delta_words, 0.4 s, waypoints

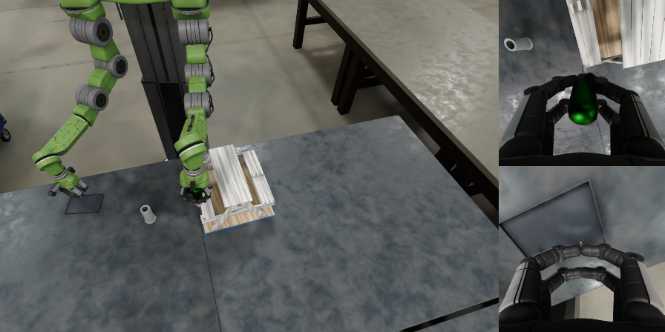R -765 1120 732, 1 100 5, -96 0 27, 0, tips 18 -7 130, 18 6 130, -18 5 129, -18 -5 129. L -183 892 569, -6 100 -3, 100 6 0, 7, tips 22 10 142, 18 -13 143, -18 -6 141, -18 11 142. Base. Camera 1909, 0 78 62, 100 0 0

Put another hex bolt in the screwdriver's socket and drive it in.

R right 22 up 24 away 1 cw 22 open 1t500516488i500476482m500478483r500522483 L left 29 down 1 away 50 tipleft 19 close 7t495486492i500527485m500519488r500474485 B500500500
